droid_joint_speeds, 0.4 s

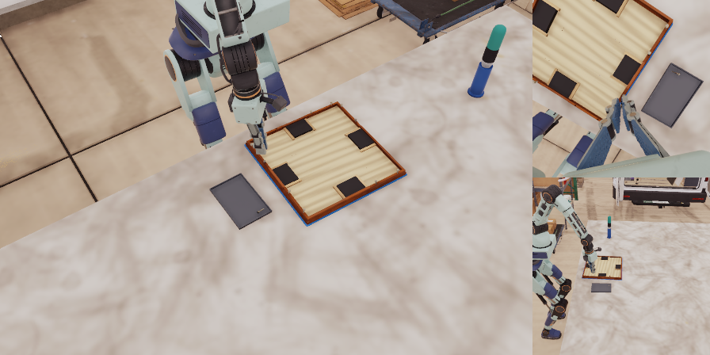R joints 45 33 21 120 -6 26 114, 427 -158 79, 11 11 -99, 70 -72 0, 6. Torso joints 344. Base. Camera 1214 -657 1099, -53 34 -78, 56 83 -1

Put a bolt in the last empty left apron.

[-1.28, 0.01, -0.76, -0.12, -0.18, 0.59, 1.59, 1.00, 0.000, 0.000, 0.000, 0.000]
